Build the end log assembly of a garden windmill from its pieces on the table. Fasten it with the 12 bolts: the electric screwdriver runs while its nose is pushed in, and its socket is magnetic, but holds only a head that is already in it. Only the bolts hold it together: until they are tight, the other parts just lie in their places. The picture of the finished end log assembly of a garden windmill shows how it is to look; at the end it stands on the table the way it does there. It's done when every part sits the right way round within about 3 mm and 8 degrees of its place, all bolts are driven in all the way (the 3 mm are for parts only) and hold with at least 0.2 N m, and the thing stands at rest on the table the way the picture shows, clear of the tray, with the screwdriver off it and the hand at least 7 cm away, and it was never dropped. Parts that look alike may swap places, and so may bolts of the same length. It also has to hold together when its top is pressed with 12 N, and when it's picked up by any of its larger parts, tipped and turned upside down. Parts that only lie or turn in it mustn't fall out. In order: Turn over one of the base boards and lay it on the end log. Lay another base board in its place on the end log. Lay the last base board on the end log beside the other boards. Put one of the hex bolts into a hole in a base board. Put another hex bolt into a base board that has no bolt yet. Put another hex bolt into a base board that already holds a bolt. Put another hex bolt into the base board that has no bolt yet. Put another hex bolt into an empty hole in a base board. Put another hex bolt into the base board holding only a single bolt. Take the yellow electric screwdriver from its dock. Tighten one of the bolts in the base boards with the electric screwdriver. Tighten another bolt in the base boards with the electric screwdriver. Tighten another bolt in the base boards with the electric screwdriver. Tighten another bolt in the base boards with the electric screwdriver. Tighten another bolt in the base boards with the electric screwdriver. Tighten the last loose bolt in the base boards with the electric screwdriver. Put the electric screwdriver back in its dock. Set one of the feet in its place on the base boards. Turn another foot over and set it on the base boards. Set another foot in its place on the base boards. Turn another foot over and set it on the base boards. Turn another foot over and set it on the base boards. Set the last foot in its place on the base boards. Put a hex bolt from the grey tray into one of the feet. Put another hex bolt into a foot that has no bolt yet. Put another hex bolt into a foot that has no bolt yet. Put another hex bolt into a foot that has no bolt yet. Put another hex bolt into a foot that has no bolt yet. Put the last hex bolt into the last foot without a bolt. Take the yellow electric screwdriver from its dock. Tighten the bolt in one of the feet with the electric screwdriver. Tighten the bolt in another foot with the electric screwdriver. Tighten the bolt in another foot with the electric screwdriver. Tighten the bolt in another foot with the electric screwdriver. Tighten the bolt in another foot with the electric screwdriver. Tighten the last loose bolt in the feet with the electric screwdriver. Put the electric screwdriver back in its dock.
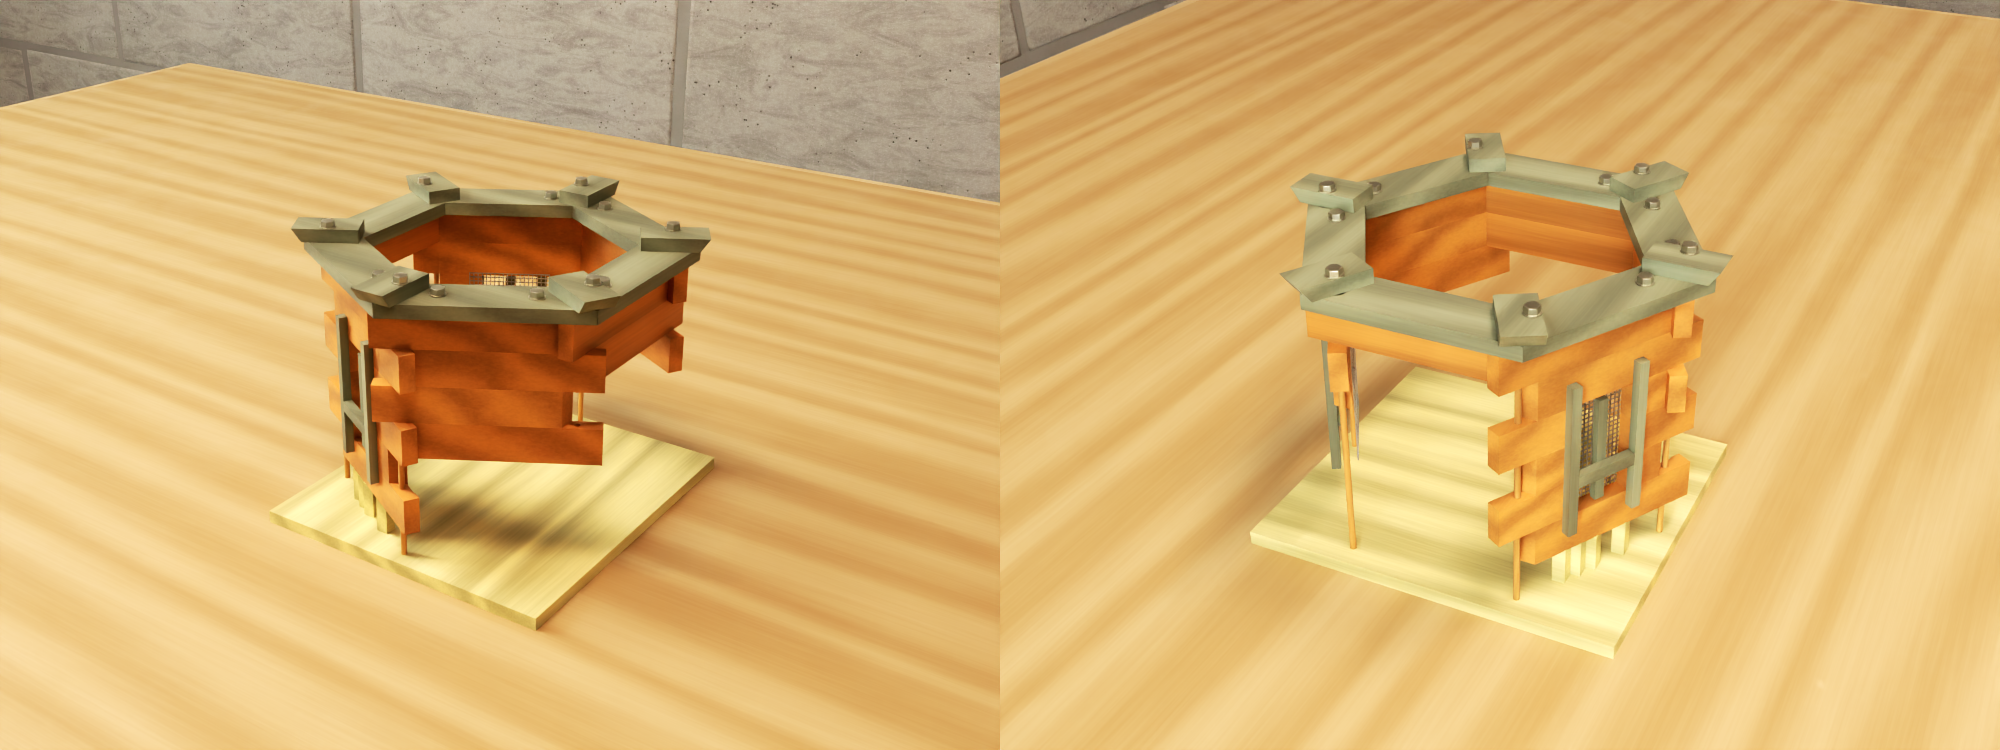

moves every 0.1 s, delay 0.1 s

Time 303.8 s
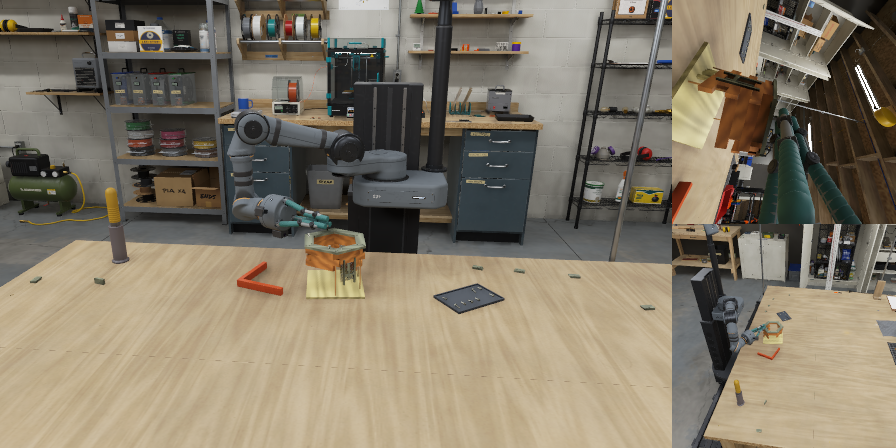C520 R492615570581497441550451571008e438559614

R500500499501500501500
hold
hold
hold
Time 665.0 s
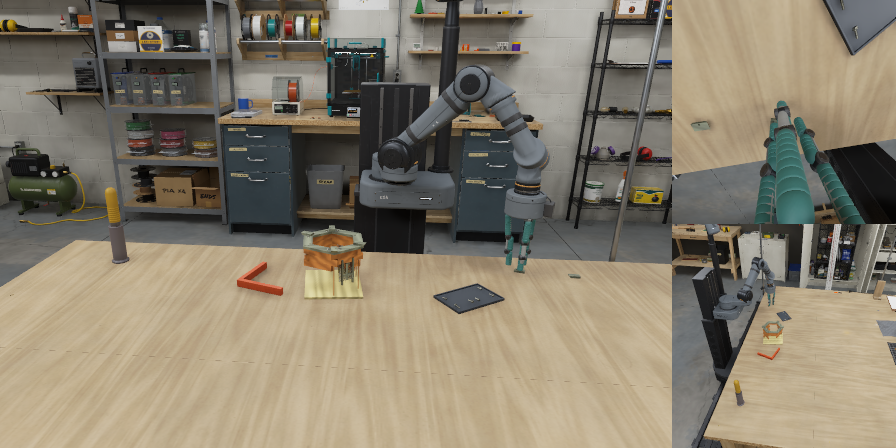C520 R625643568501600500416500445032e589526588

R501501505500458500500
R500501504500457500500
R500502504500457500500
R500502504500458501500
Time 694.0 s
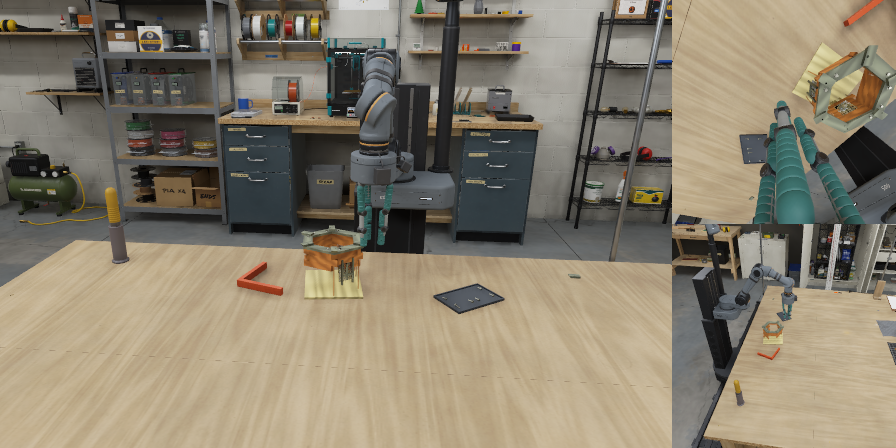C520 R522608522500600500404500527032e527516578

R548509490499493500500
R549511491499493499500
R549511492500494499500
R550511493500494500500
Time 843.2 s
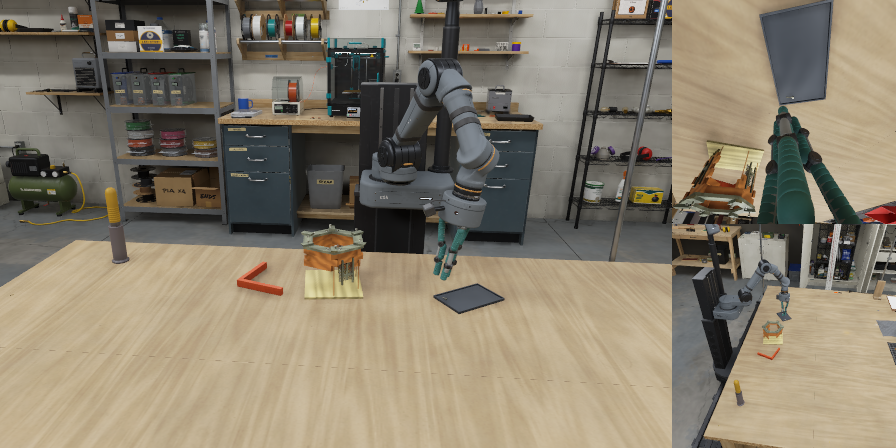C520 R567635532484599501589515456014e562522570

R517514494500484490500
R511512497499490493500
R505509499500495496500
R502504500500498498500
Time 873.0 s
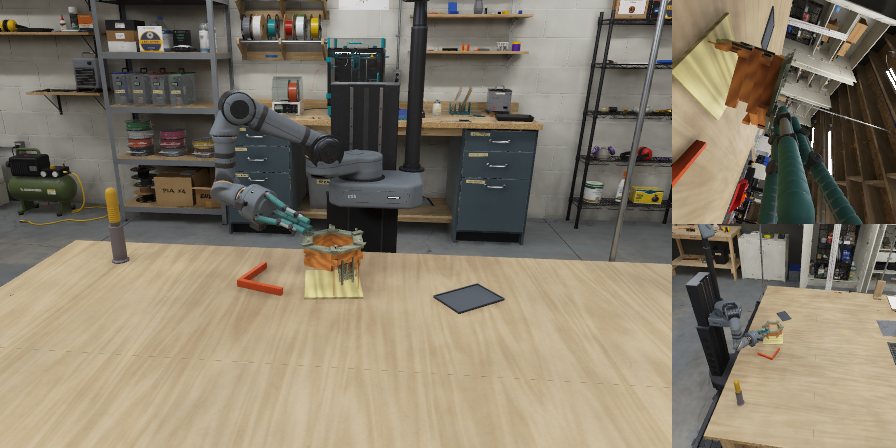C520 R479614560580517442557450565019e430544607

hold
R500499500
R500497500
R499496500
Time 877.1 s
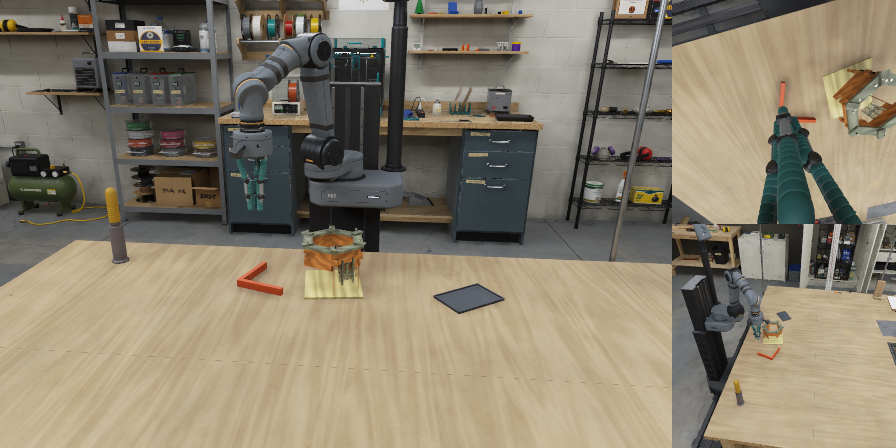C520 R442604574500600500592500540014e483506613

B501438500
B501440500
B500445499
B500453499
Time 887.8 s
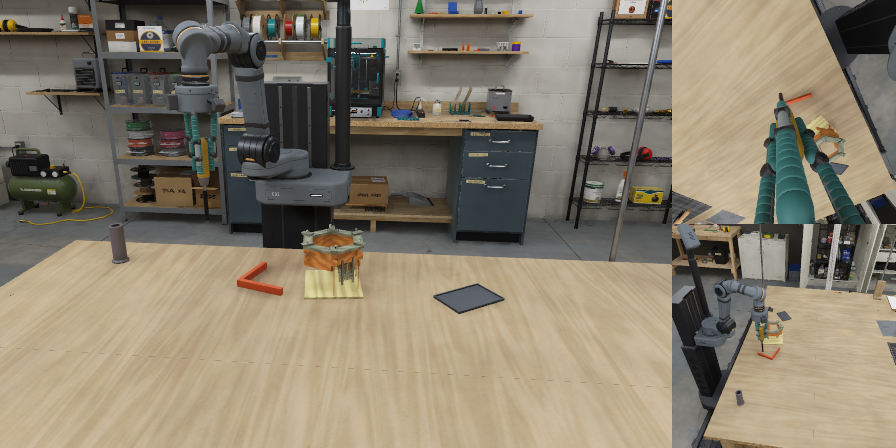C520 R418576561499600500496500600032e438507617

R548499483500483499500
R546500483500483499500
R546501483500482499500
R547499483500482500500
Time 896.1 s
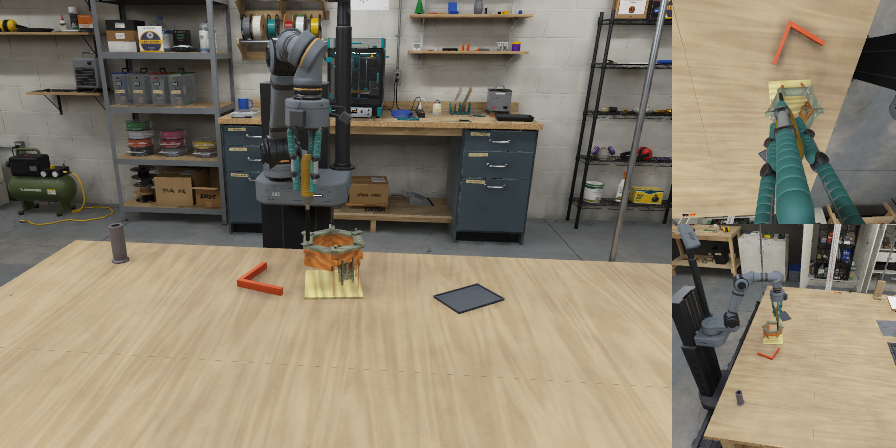C520 R482581540498600499432499573032e466510597

hold
hold
hold
hold
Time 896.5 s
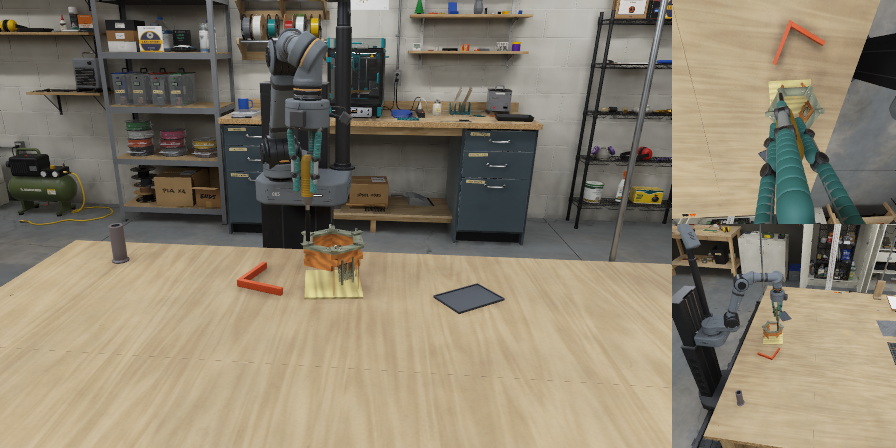C520 R482581540498600499432499573032e466510597

hold
hold
hold
R500500500
R500502500
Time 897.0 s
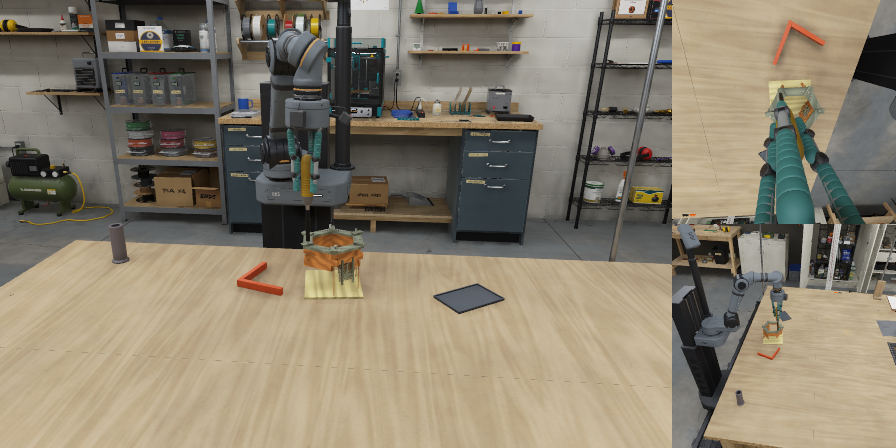C520 R482581540498600499432499573032e466510597

R500504500
R500505500
R500504499
hold
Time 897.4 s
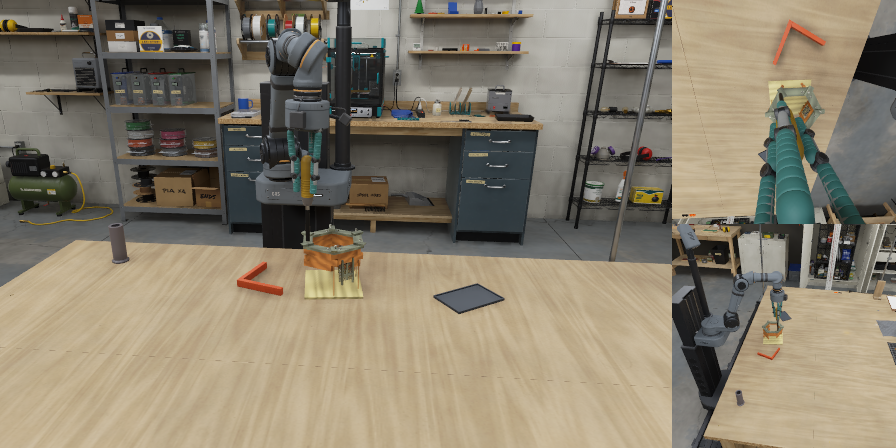C520 R482582540498600499432499573032e466510597

R501504499
hold
R501504498
R498504498499500500500
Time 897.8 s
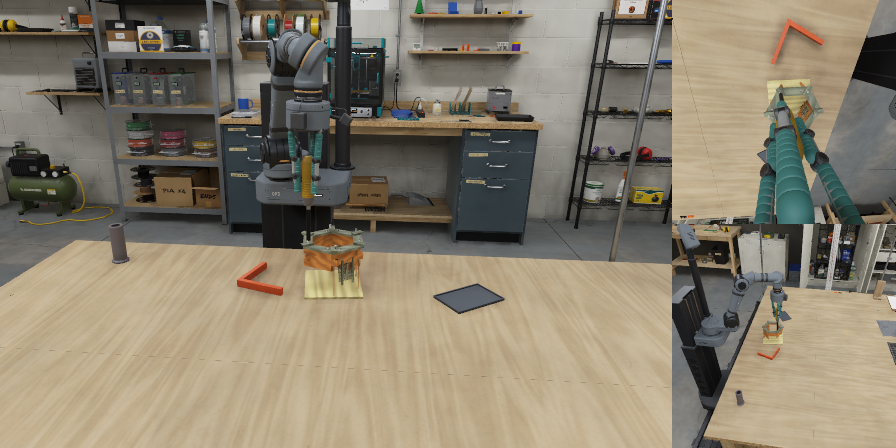C520 R482582540498600500431499573032e466510596

R500504500
hold
R500504499
hold
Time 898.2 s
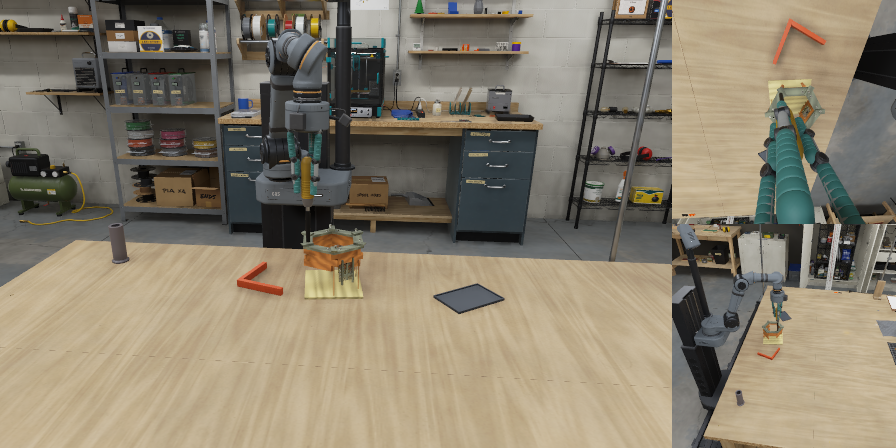C520 R482583540498600499431499573031e466510597

R499504499
R499504500
hold
R500504499
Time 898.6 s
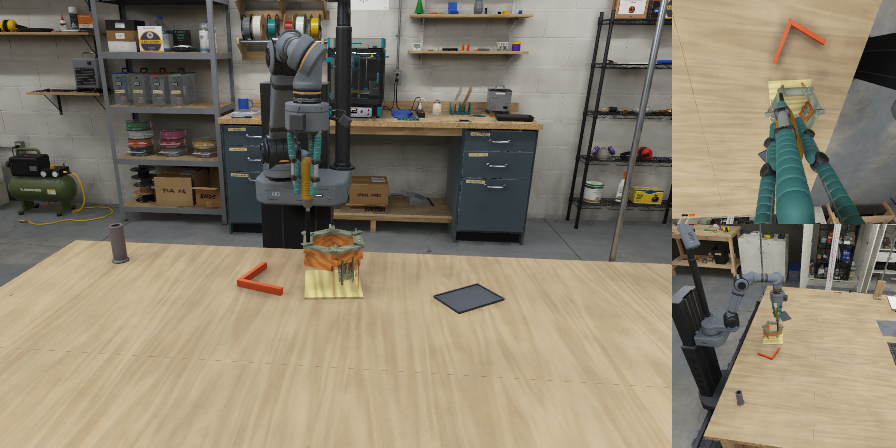C520 R482583540498600499431500573031e466510597

hold
hold
hold
hold
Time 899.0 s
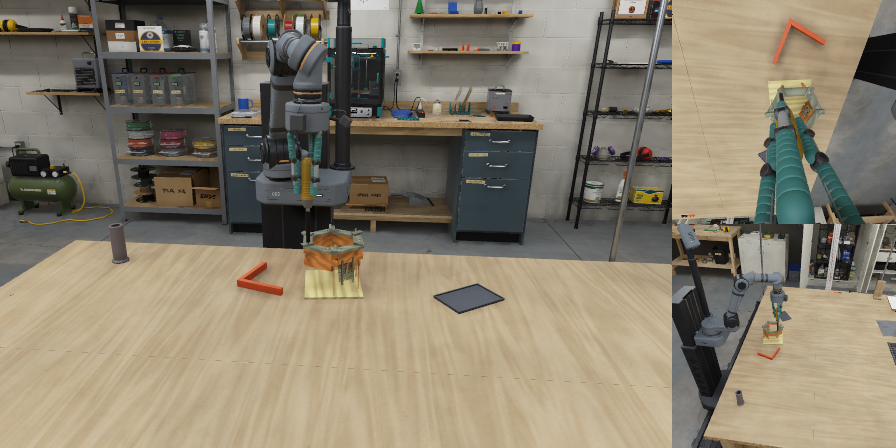C520 R482583540498600499431499573031e466510597

R499505500
R499506500
R500507499
R500507499
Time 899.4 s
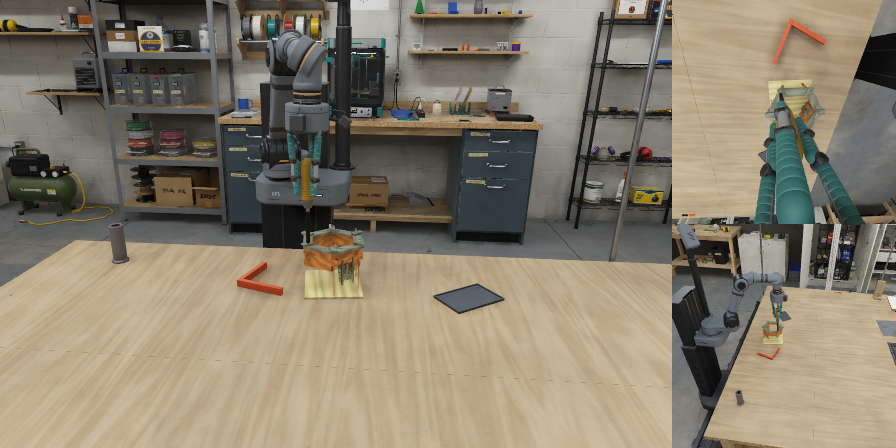C520 R482584540498600499431500573031e466510597

hold
R500508499
hold
hold
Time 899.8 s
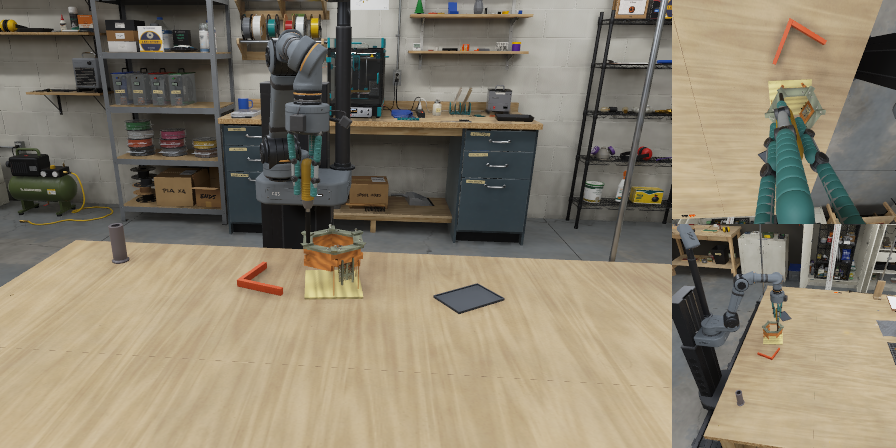C520 R482584540498600499432500573031e466510597

hold
R499508499
hold
hold
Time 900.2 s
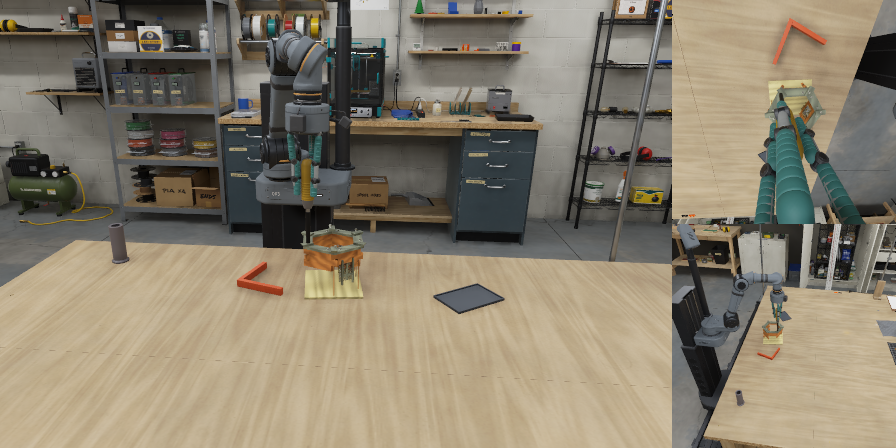C520 R482584540498600499431500573031e466510597

R500508499
hold
R500508499
hold
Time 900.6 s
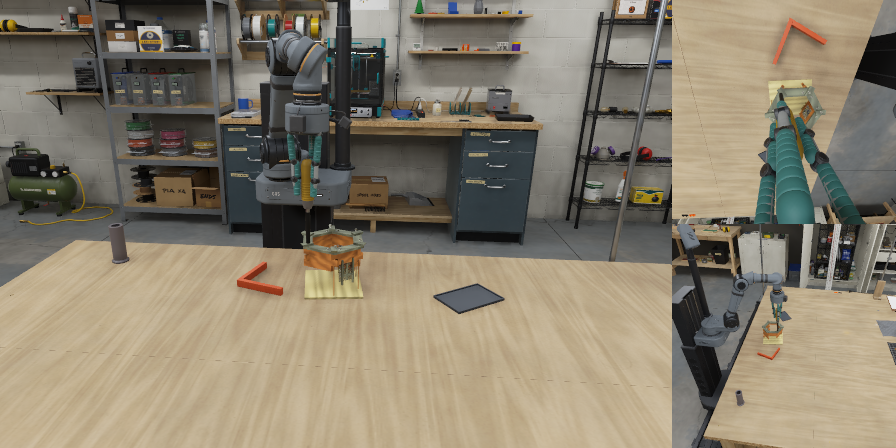C520 R482584540498600499431500573031e466510597

hold
R500509499
hold
R500508499
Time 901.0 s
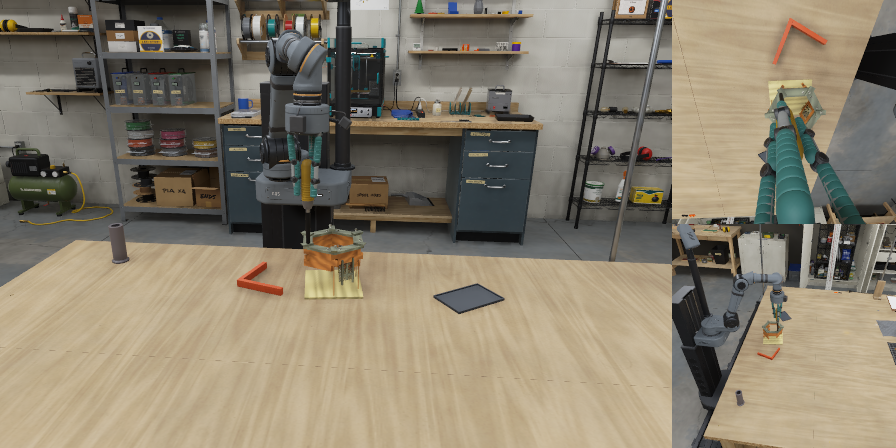C520 R482584540498600499431500573031e466510597

hold
hold
hold
hold
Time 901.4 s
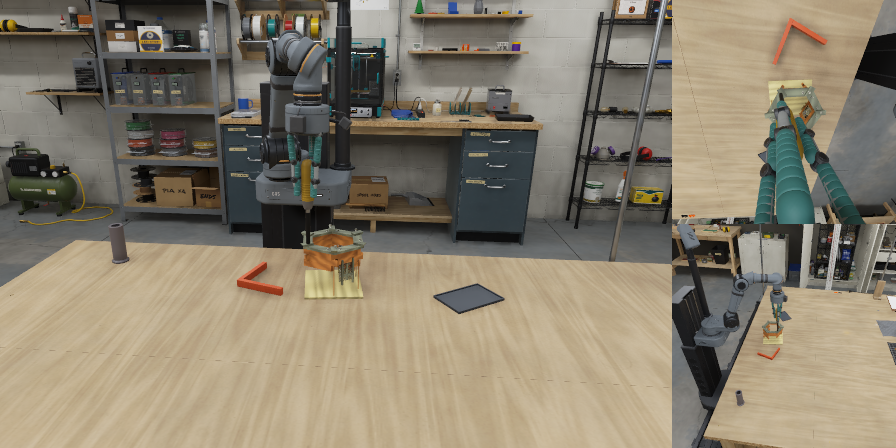C520 R482584540498600499431500573031e466510597

R499507499500501501490
R499508499499501501490
R499508499500501501490
hold
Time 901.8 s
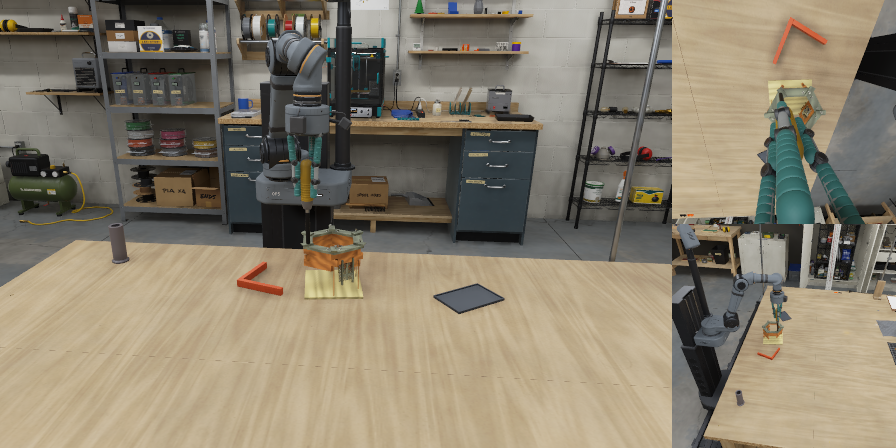C520 R482585541499600499431500572030e466510597

hold
hold
hold
hold
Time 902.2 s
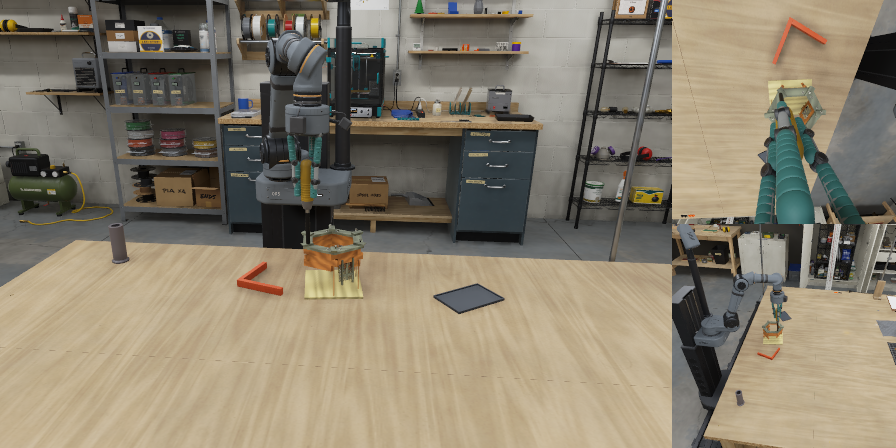C520 R482585541499600499431500573030e466510597

hold
hold
R499507499
R500503499
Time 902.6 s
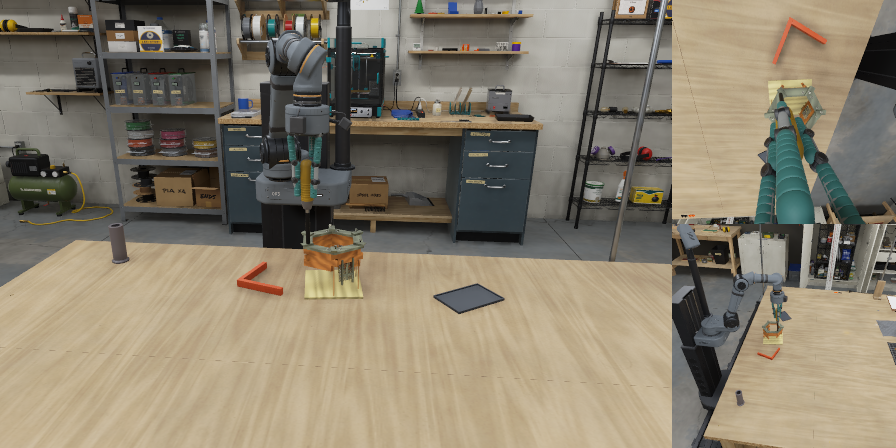C520 R482585540499600499431500573030e466510597

R499499500499500499500
R493499504496500495500
R487501508493500490500
R483502510492500488500
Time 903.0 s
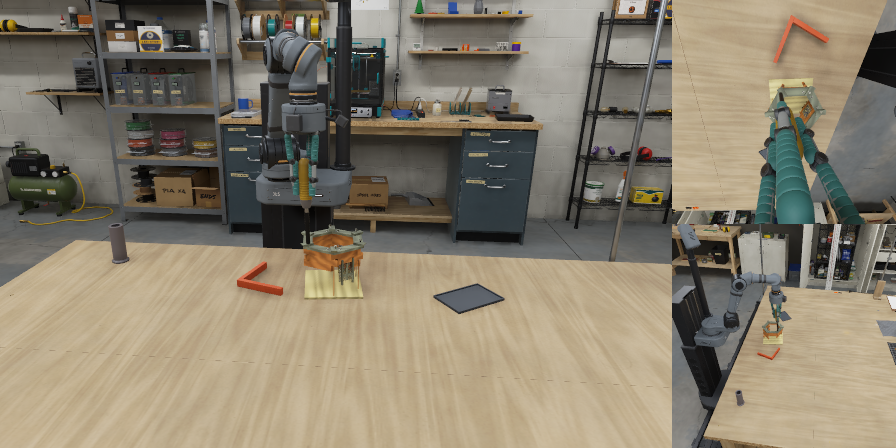C520 R481584542504600495431506572030e463509600

R483503510492500488500
R485505509493500490500
R487505509494500490500
R487506508494500491500
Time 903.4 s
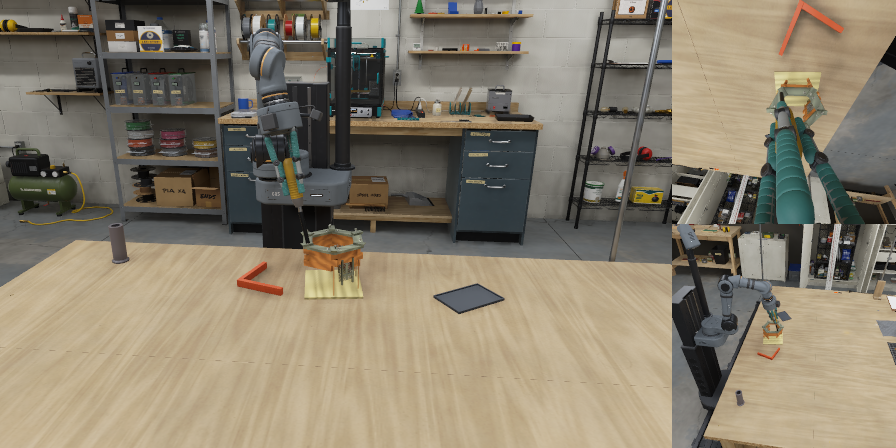C520 R474585546523596481435529570030e451506616

R489505506495500493500
R494502504
R497499502500500501500
R497497504500500500500
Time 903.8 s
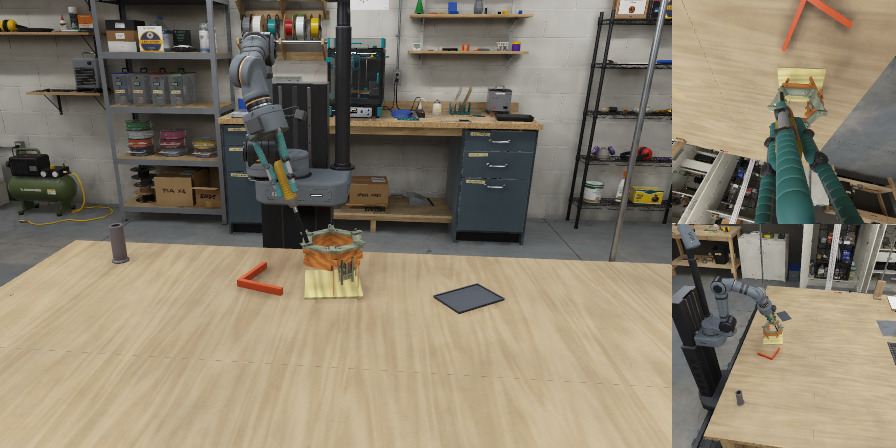C520 R470586548532591475439540568030e445506624

R496494505
R498488507502500503500
R502484508506500508500
R505486509509500512500
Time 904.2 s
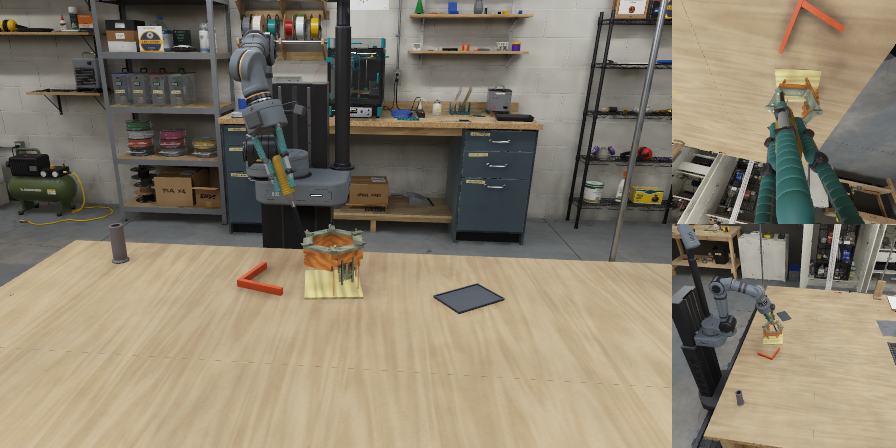C520 R469583551529593477437537569030e445506627

R505489510510500514500
R504491511510500514500
R504492511509500513500
R504494510507500511500
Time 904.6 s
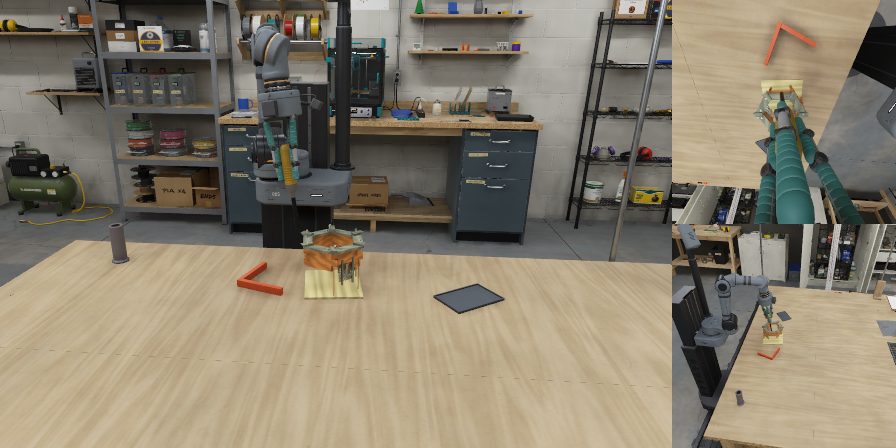C520 R471578556510599491432513572030e451506621

R503497508506500509500
R501500505504500506500
R500501503503500503500
R500501502
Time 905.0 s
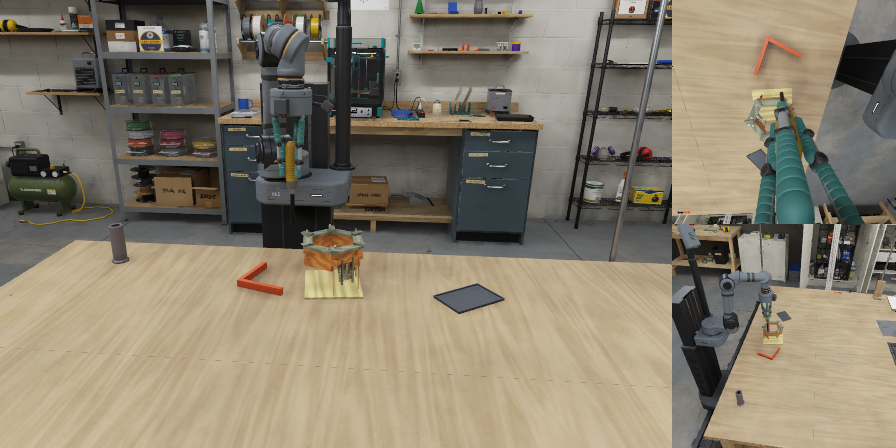C520 R472577559498600499431500573030e456506616

hold
hold
hold
hold
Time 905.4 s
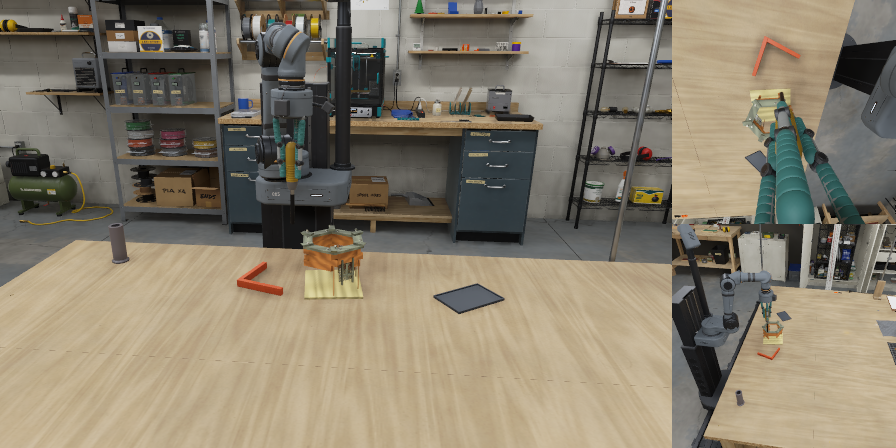C520 R472578559498600500431499573030e456506615

hold
hold
hold
hold
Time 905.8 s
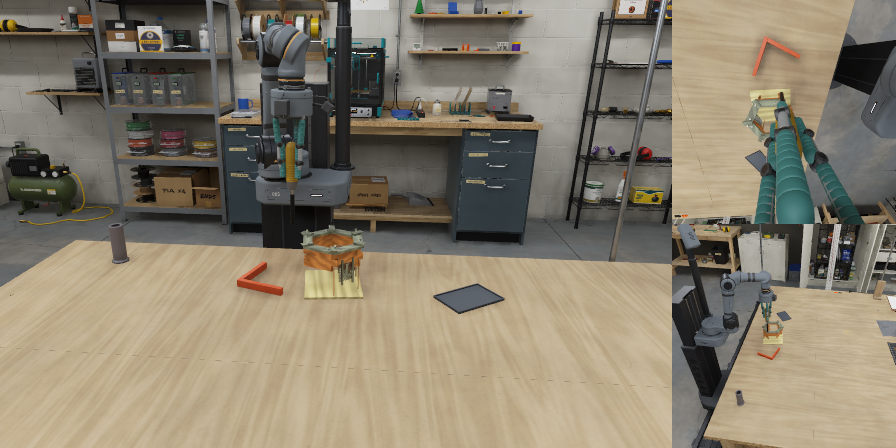C520 R472578559498600500431499573030e456506615

hold
hold
hold
hold
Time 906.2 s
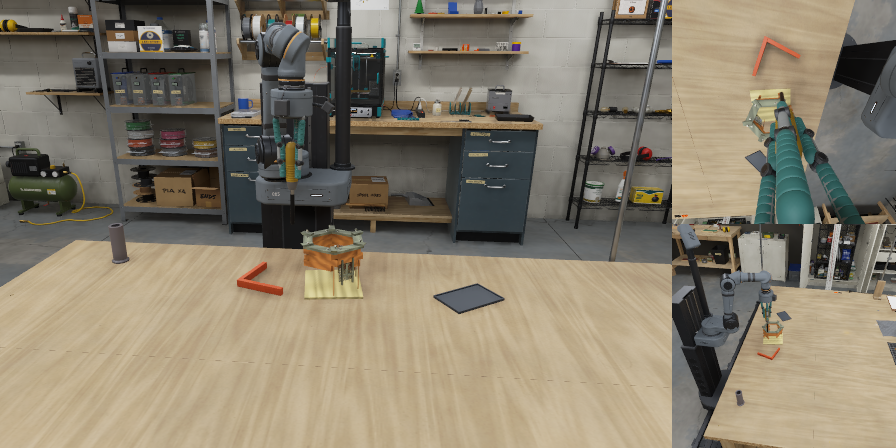C520 R472578559498600500431499573030e456506615

hold
hold
hold
hold
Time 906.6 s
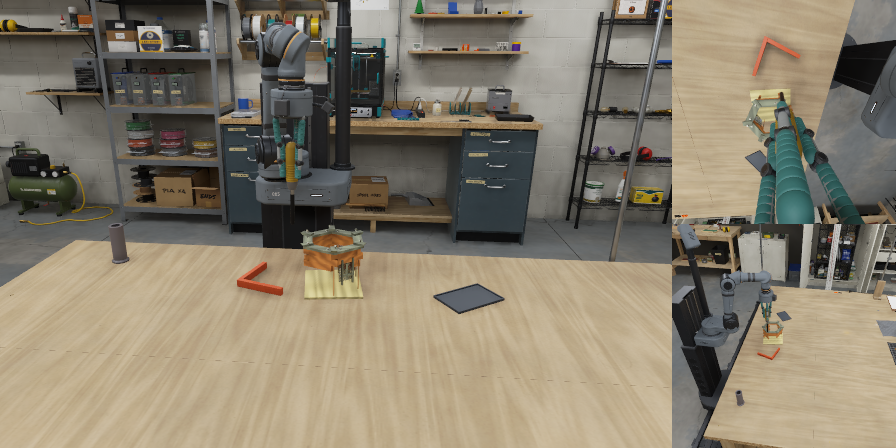C520 R472578559498600500431499573030e456506615

hold
hold
hold
hold
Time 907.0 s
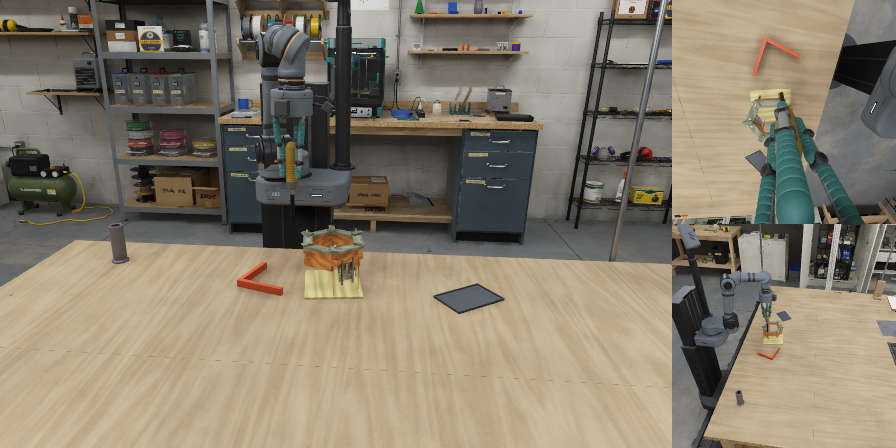C520 R472578559498600500431499573030e456506615

hold
hold
hold
hold
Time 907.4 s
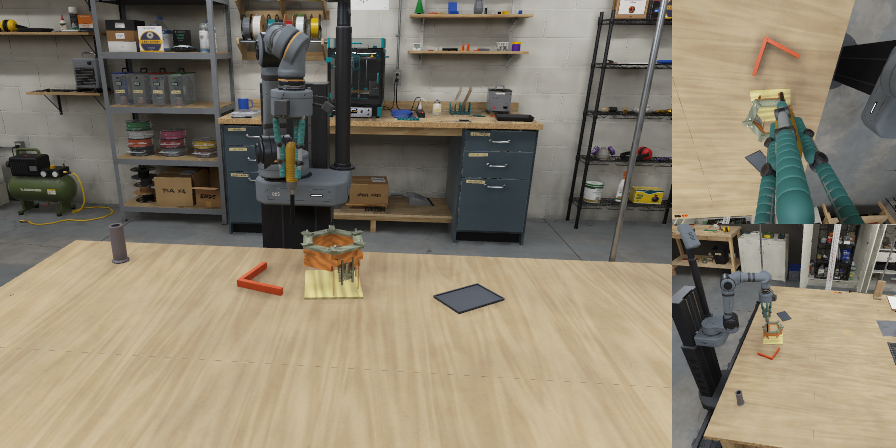C520 R472578559498600500431499573030e456506615

hold
hold
hold
hold
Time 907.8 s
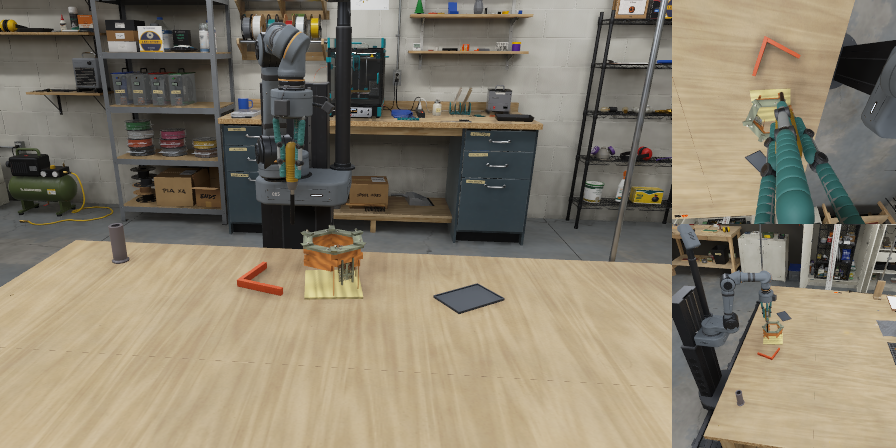C520 R472578559498600500431499573030e456506615

hold
hold
hold
hold
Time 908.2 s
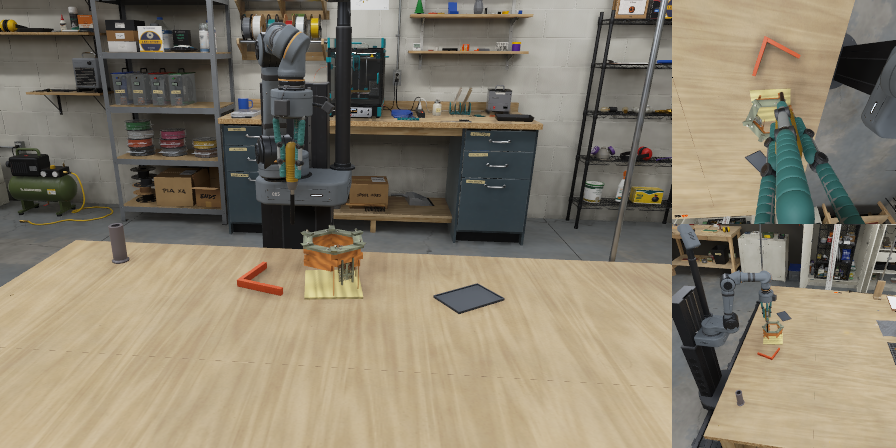C520 R472578559498600500431499573030e456506615

hold
hold
hold
hold
